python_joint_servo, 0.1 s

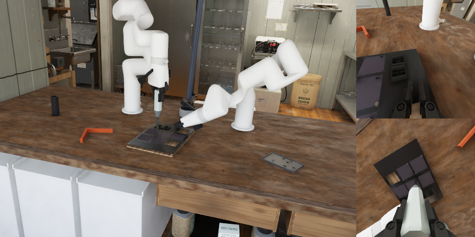R joints 40 -8 0 128 0 60 73, 385 -57 218, 0 1 -100, -55 -84 -1, 34. L joints 128 -54 -104 159 46 7 -137, 266 22 42, -26 -80 -54, -95 31 0, 12. Camera 1652 373 604, -91 -24 -35, -27 96 5
right.servo_j([0.692, -0.141, 0.005, 2.227, 0.004, 1.051, 1.273])
right.gripper.move(0.034)
left.servo_j([2.238, -0.947, -1.808, 2.769, 0.801, 0.126, -2.393])
left.gripper.move(0.012)

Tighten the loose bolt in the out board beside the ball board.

right.servo_j([0.692, -0.141, 0.006, 2.227, 0.003, 1.051, 1.274])
right.gripper.move(0.000)
left.servo_j([2.249, -0.953, -1.817, 2.767, 0.802, 0.115, -2.395])
